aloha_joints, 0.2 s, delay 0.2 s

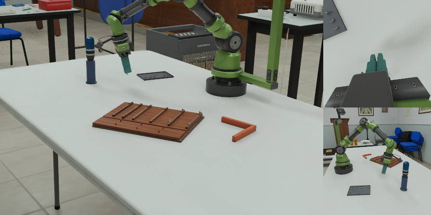R joints 6 44 -48 92 3 83 117, 318 -271 78, -21 9 -97, 37 93 0, 6. Camera 1341 1396 598, -55 -76 -33, -81 58 2
[0.104, 0.769, -0.830, 1.613, 0.055, 1.446, 2.046, 0.07]

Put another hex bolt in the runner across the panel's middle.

[0.022, 0.691, -0.746, 1.666, 0.085, 1.276, 1.967, 0.00]
